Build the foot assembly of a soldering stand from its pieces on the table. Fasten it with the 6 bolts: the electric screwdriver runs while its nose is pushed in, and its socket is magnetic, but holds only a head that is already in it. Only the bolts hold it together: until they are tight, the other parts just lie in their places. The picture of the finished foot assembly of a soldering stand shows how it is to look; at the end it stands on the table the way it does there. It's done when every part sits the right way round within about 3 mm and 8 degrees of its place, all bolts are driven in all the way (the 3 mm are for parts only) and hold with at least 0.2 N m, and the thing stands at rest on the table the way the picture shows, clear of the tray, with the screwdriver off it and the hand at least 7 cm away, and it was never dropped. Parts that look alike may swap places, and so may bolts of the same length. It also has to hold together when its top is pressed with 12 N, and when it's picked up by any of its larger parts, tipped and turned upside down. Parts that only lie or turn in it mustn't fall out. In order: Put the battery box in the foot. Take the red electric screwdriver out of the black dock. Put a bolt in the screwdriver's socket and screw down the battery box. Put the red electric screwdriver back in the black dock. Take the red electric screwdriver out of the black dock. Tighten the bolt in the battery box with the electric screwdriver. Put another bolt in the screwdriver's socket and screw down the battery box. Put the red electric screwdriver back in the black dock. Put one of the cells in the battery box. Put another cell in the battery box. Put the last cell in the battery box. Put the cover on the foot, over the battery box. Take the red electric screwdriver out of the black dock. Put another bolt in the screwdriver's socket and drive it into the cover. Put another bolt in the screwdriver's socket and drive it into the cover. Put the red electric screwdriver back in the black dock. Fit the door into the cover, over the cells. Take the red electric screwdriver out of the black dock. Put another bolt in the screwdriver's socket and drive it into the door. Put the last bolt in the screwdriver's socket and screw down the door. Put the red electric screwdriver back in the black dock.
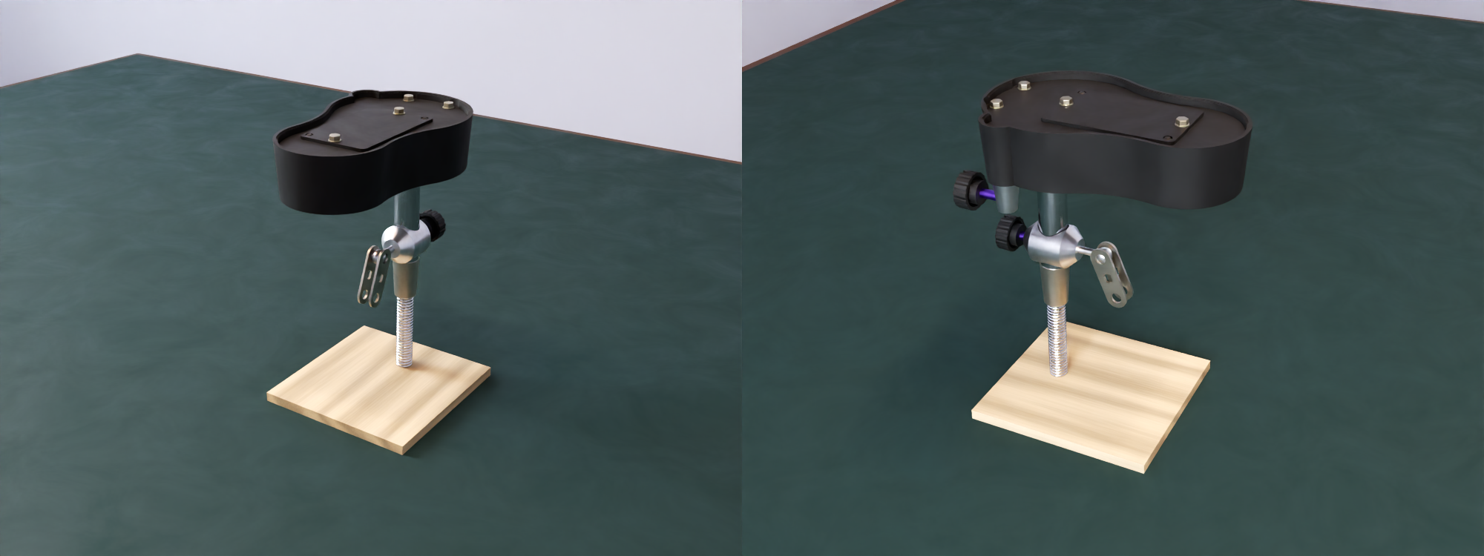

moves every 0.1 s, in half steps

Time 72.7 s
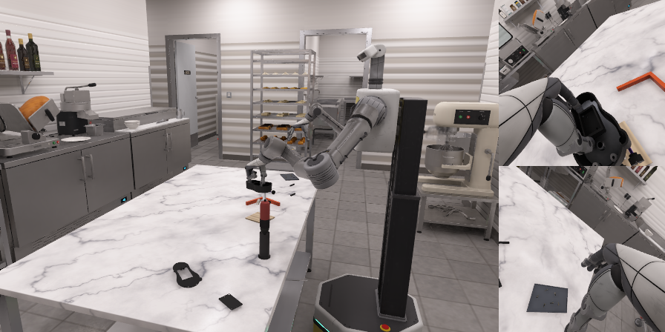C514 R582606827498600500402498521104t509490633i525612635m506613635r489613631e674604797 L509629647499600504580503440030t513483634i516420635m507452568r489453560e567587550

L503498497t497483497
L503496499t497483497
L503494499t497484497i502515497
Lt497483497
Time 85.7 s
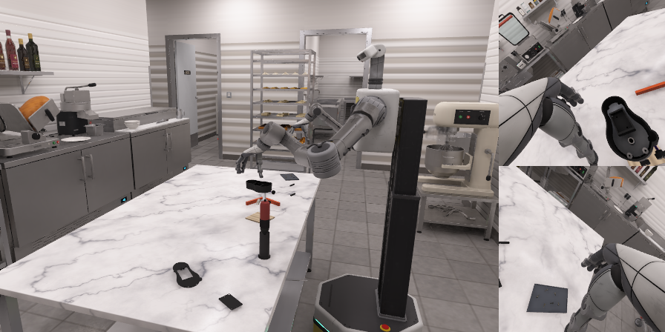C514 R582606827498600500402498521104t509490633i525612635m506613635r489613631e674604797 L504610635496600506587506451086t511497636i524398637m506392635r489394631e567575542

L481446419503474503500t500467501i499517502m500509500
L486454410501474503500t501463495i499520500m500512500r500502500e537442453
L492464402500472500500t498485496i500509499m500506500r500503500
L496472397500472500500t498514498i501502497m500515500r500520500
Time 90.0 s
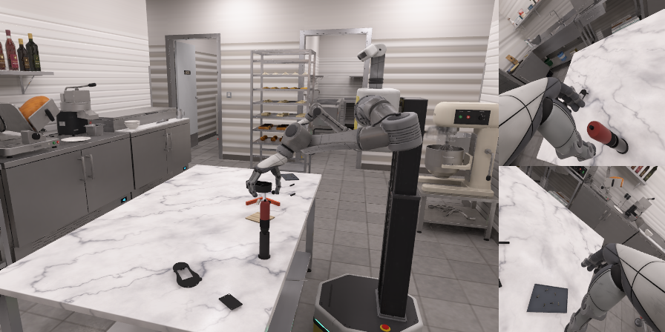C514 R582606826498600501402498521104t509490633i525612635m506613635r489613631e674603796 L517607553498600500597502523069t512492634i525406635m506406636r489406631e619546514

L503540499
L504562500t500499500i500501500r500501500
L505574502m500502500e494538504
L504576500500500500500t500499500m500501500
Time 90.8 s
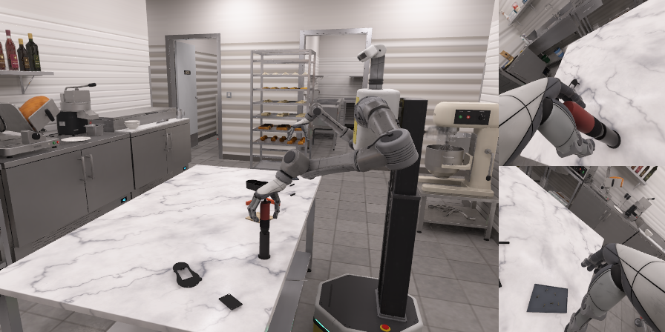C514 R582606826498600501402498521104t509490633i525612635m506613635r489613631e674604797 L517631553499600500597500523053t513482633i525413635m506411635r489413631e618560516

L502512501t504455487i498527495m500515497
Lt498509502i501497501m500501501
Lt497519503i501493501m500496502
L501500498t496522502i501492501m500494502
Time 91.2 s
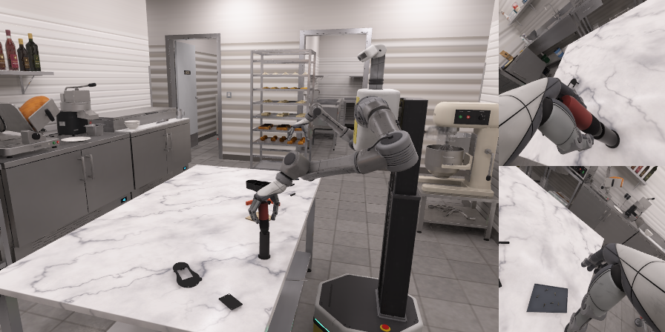C514 R582606827498600501402498521104t509490633i525612635m506613635r489613631e674604797 L517632553499600500597501523051t513482634i525415635m506415635r489413631e618562517

Lt499508500i500497500
Lt500498500i500501500m500501500
Lt501492500r500502500
Lt501483498i499508499m500505499
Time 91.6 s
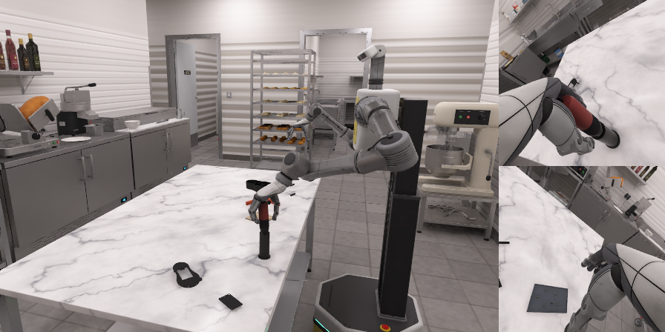C514 R582606826498600501402498521104t509490633i525612635m506613635r489613631e674604797 L517632553499600500597501523050t513482634i525415635m506415636r489414631e618562517

Lt502475495i499513498m500508498
Lt500502500i500501500m500501500
Lt498509502i501499501m500500501r500504500
Lt498508502i500498501r500501500
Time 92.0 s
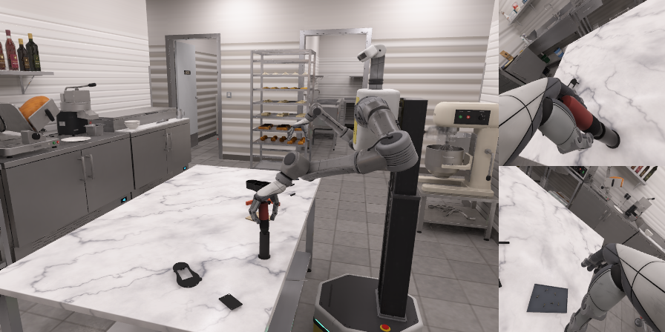C514 R582606826498600501402498521104t509490633i525612635m506613635r489613631e674604797 L517632553499600500597501523043t514478634i525419635m506419635r489417631e618562517

Lm500504500r500503500
Lm500505500r500505500
Lm500505500
Lm500505500r500505500
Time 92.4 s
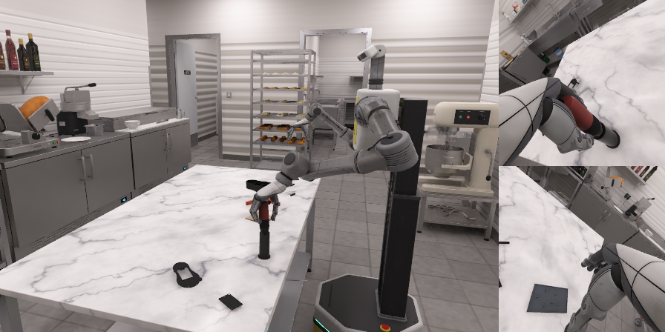C514 R582606826498600501402498521104t509490633i525612635m506613635r489613631e674604797 L517632553499600500597501523041t514479635i525419636m506424636r489422631e618562517

Lt500497499i500502499m500501499r500505500
Lt502478495i499513498m500505498r500505500
Lt504462487i499522494m500510496r500503500
L503496499t505458481i498524492m500513495
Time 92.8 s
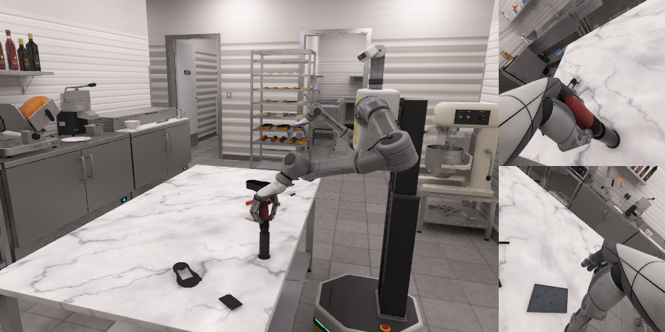C514 R582606826498600501402498521104t509490633i525612635m506613635r489613631e674604797 L517632553499600500597501523028t515469633i525423635m507426635r489427631e618562517

Lt504462483i498525492
L502496501t504461482i497528491m499516495r500502500
Lt504461482
Lt504461482r500502500
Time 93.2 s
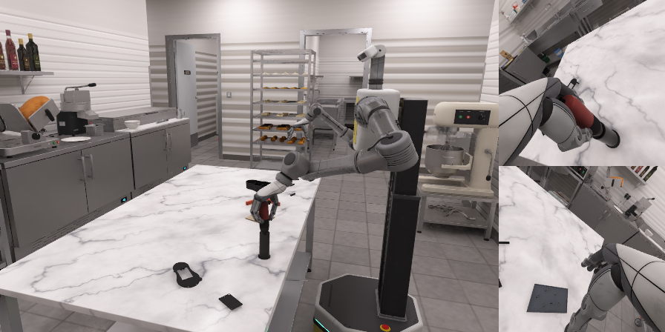C514 R582606826498600501402498521104t509490633i525612635m506613635r489613631e674604797 L517632553499600500597501523028t515469633i524423635m506427635r489429631e618562517

Lt504461482
Lt504460482m500514495
Lt504460482
Lt504460482
Lt504460481
L502500501t503466486i498524493m500512496
Lt501485496i499510498m500505499
Lt500501500i500499500m500500501
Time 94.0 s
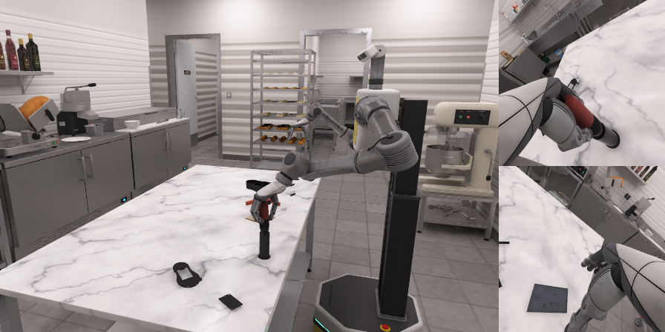C514 R582606826498600501402498521104t509490633i525612635m506613635r489613631e674604797 L517632553499600500597501523029t515470633i524423635m506426636r489430631e618562517

Lm500499500r500499500
L503500499i500499500r500498500
Lt500500499m500499499r500498500
Lt500501500i500498500m500498500r500497500
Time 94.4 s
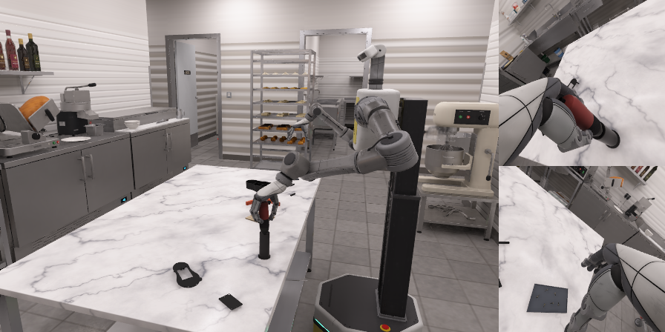C514 R582606826498600501402498521104t509490633i525612635m506613635r489613631e674604797 L517632553499600500597501523033t515471633i524421636m505424635r489428631e618562517

Lt499507500i500494500m500494500r500493500
Lt498510501i500492500m501493500r500491500
Lt499507501i500496500m501496500r500493500
Li501500500
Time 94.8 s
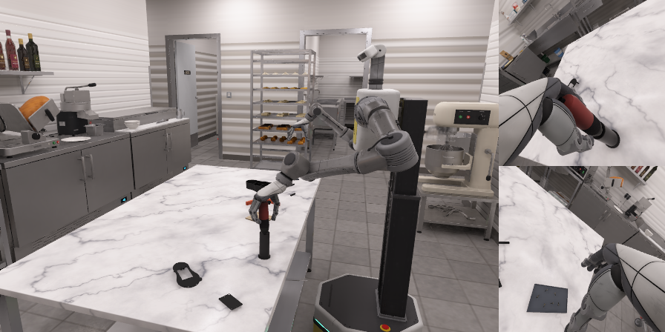C514 R582606826498600501402498521104t509490633i525612635m506613635r489613631e674604797 L517632553499600500597501523048t514480634i525414636m506418635r489418631e618562517

Li500503500
Li500503500
Li500503500
hold
L502498501
L501498503
L500498504
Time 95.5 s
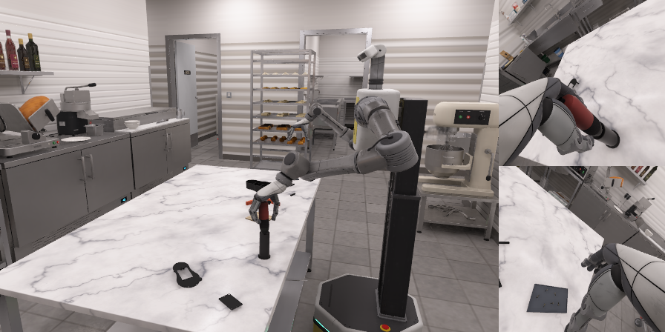C514 R582606826498600501402498521104t509490633i525612635m506613635r489613631e674604797 L517632553499600500597501523046t514480634i525418636m506418635r489418631e618562517

L500498504
hold
hold
L500498500t500499500i500502500m500501500r500501500
Lt501495500i500505500m500505500r500504500
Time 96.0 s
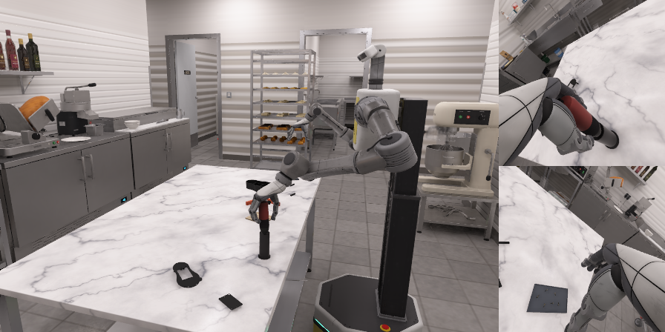C514 R582606826498600501402498521104t509490633i525612635m506613635r489613631e674604797 L517632554499600500597501523045t514480634i525418636m506418635r489418631e617562517

L502498501i500506500m500505500r500505500
Lt501495500i500506500m500505500r500505500
Lt501496500i500506500m500505500r500505500
Lt501496500i500500499m500505500r500505500
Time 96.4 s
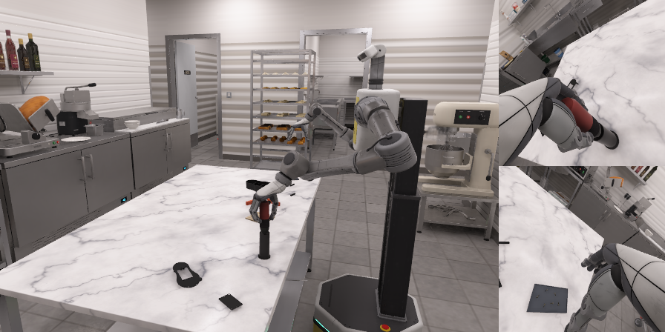C514 R582606826498600501402498521104t509490633i525612635m506613635r489613631e674604797 L517632554499600500597501523034t514475634i525425636m506425636r489425631e617562517

Lt500501500i500499500m500502500r500505500
Lt501486497i499510498m500504499r500505500
Lt503469489i498520494m500509496
Lt506455479i497528490m500514494
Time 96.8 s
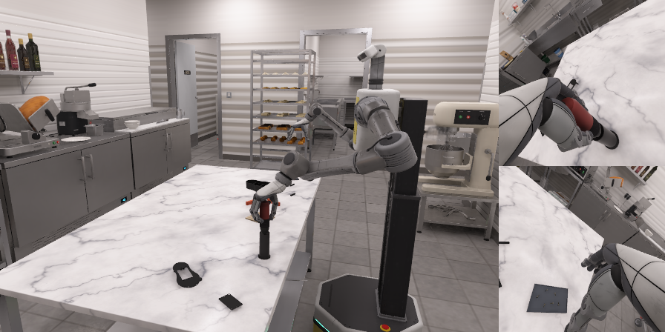C514 R582606826498600501402498521104t509490633i525612635m506613635r489613631e674604797 L517632554499600500597501523030t515472634i525426635m506426636r489431631e617562517

Lt505456480
Lt505457480i497529489m499515494r500501500
Lt505458480
Lt505458480
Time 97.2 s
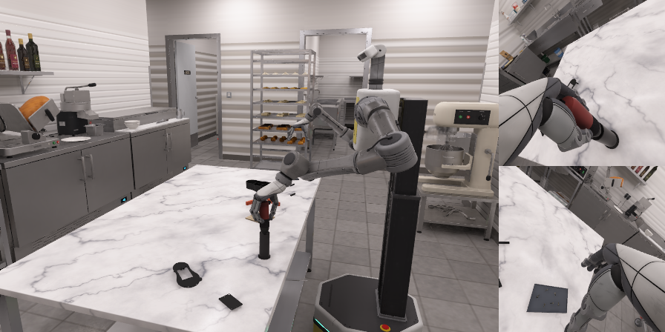C514 R582606826498600501402498521104t509490633i525612635m506613635r489613631e674604797 L517632554499600500597501524028t515470633i528426635m506426635r489432631e617562517

Lt505458480
Lt505458480
Lt505458480
L500498500500502500500t505458480
Lt505458481
Lt505458481
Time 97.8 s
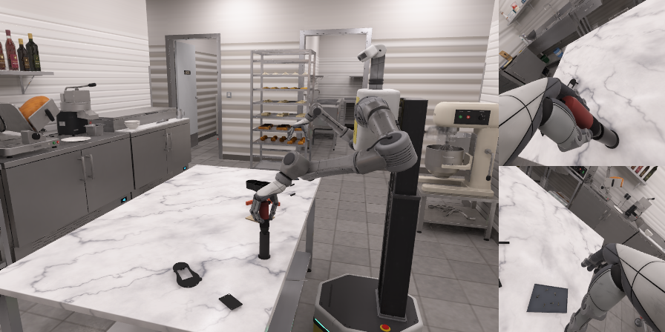C514 R582606826498600501402498521104t509490633i525612635m506613635r489613631e674604797 L517632554500600500597500523028t515470633i528426635m506427635r489432631e617562517

Lt505458481
Lt505458481i493529489
Lt505458481
Lt505458481
Lt505458481m501514495
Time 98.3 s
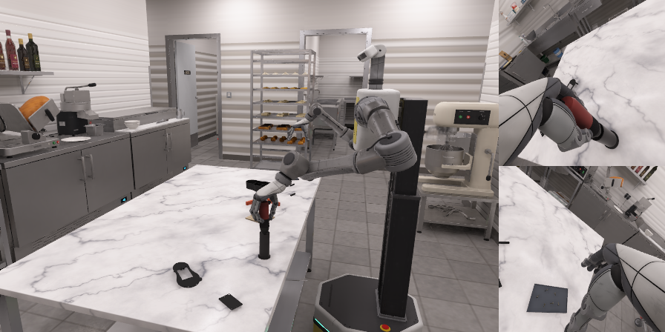C514 R582606827498600501402498521104t509490633i525612635m506613635r489613631e674604797 L517632554500600501597500523028t515470634i523425636m505427635r489432631e617562517

Lt505458481
Lt505458481
Lt504458481
Lt504458481
Lt504458481
Lt504458481
Lt504458481
Lt503458481
Ri499500500m499491500r500497500 Lt503459481
Ri496500500m499468493r499473500 Lt503459481
Ri493500500m499444471r499442481 Lt503459481
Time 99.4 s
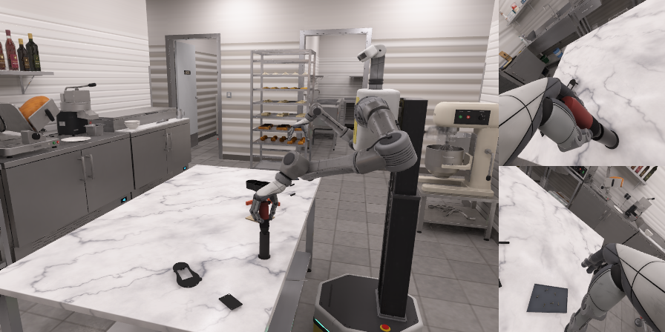C514 R582606827498600501402498521099t509490633i523612635m506598634r488604632e674604797 L517632554499600500597500523028t515470633i523425636m505427635r489432631e617562517

Ri493500499m501450453r500439454 Lt503459481
Rm503472456r501464447 Lt503459481
Rr501489466 Lt502459481
Rr501498488 Lt502459481
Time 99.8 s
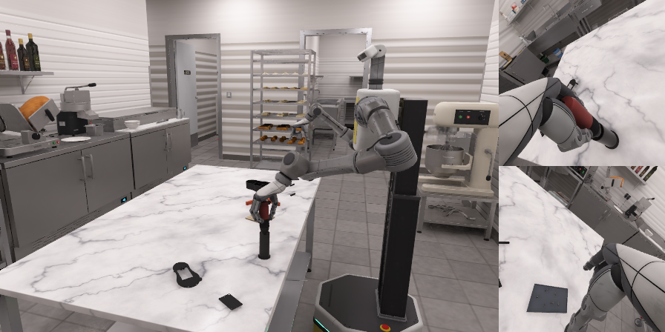C514 R582606826498600501402498521072t509490633i516608636m507548583r488543578e674604797 L517632554499600500597500523028t515470633i523425636m505427635r489432631e617562517

Rm500499497r501500493 Lt502459481
Lt502459481
Lt502459481
Lt501459481
Lt501459481
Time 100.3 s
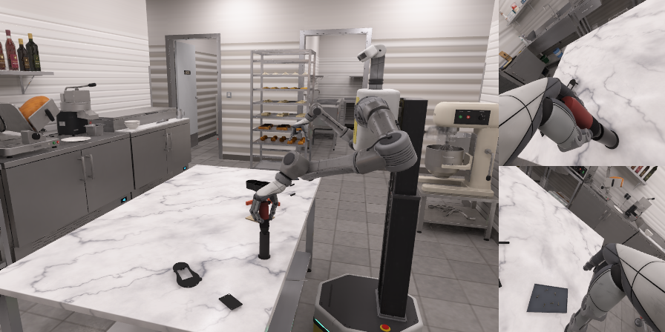C514 R582606826498600501402498521071t509490633i516608636m507547580r489543571e674604797 L517632554499600500597500523028t515470633i523425636m505427635r489432631e617562517

Lt501459481
Lt501459481
Lt501459481
Lt500459481
Lt500459481
Lt500459481
Lt500459481
Lt500459481
Lt499459481
Lt499459481
Lt499459481
Lt499459481
Lt499459481i499531488
Lt498459481
L502498501t498459481
Lt498459481i494528489
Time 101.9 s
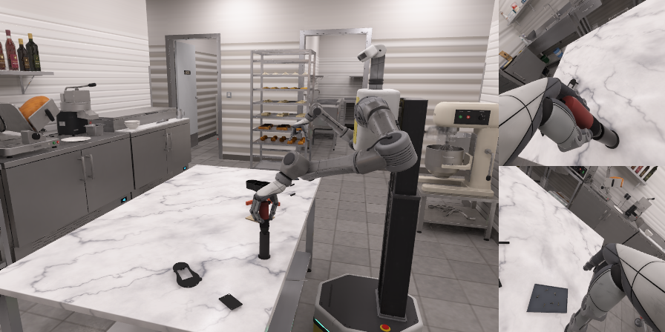C514 R582606826498600501402498521071t509490633i516608636m507547580r489543571e674604797 L517632553500600500597500523028t515470633i529426635m506427635r489432631e617562517

Lt498459481
Lt498459481
Lt499459481
Lt499459482i494529489
Lt499459482
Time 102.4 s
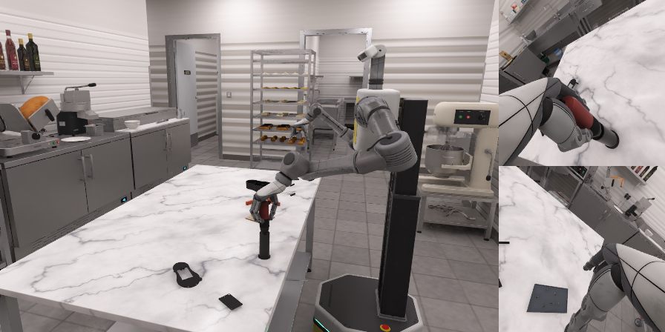C514 R582606826498600501402498521071t509490633i516608636m507547580r489543571e674604797 L517632554500600500597500523028t515470633i529426636m506427635r489432631e617562517

Lt499459482
Lt499459482
Lt499459482
Lt499459482
Lt499459481
R502502501500498500500t501504501i500501500 Lt499459481
R498506499499492497500t500508502i500497501 L501494503t499459481i492529488
R492516499500484496500t500518503i500486503m500500497r500500497 L501488503t499459481
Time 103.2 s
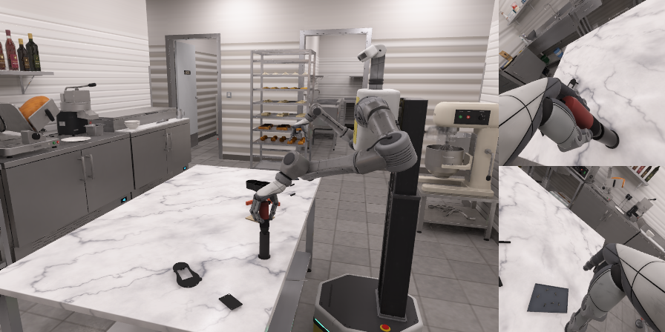C514 R582607826499600500402499519067t509494634i516607636m507547580r489543571e674604797 L517632554500600500597500523028t515470633i527426636m506427635r489432631e617562517

R484526497501472494500t501533503i501469503 L502480501t499459481
R479540497499460493500t500532500i501469501m500500496r500500497 L503468499t499459481
R476554496497448492500t501536495i503465496m500500497r500500497 L505450498t499459481
R473566497494442493500t499520495i502482496m500500497r500500497 L505434498t499458481
